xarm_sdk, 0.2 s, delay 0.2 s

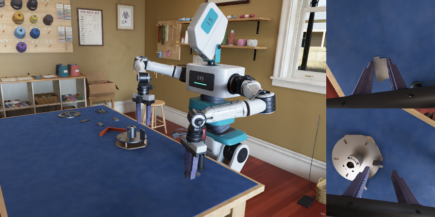R 445 -141 152, 1 3 -100, -28 96 2, 58. L 511 337 65, -3 -11 -99, -18 -98 12, 32. Base. Camera 1215 1081 622, -58 -78 -26, -81 59 3
right.set_servo_cartesian([444.7, -141.4, 151.6, 178.7, 0.8, -163.5])
right.set_gripper_position(388)
left.set_servo_cartesian([511.3, 337.3, 65.2, 173.3, 0.6, -10.4])
left.set_gripper_position(215)
base.move(0.0, 0.0, 0.0)

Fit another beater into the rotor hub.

right.set_servo_cartesian([443.8, -86.2, 167.8, 169.2, 0.9, -189.2])
left.set_servo_cartesian([490.9, 279.3, 93.2, 163.5, 12.3, 18.6])
left.set_gripper_position(149)
